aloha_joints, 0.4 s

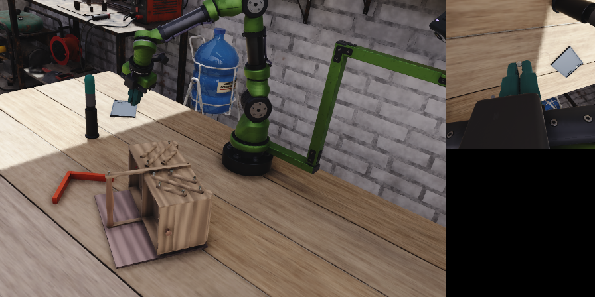R joints 43 6 7 113 -45 67 -52, 248 -286 193, -13 -36 -92, 21 -92 32, 6. Camera 1016 626 708, -71 -51 -49, -63 77 12
[0.755, 0.111, 0.119, 1.969, -0.789, 1.176, -0.909, 0.07]

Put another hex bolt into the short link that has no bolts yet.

[0.684, -0.008, 0.183, 1.915, -0.582, 1.293, -0.881, 0.00]
